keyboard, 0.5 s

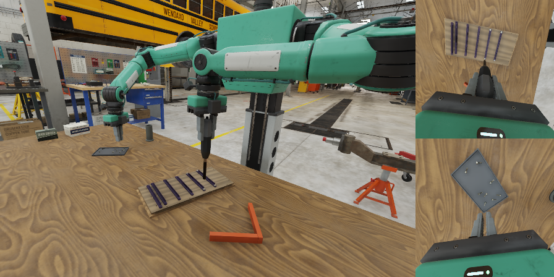R -416 312 849, 1 100 -1, 32 0 95, 7. L 2 180 546, 0 100 0, 83 1 56, 30. Base. Camera 1155, 1 33 94, 100 -4 0

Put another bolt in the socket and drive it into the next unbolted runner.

R> a4 w9 k1 q47 L> x10
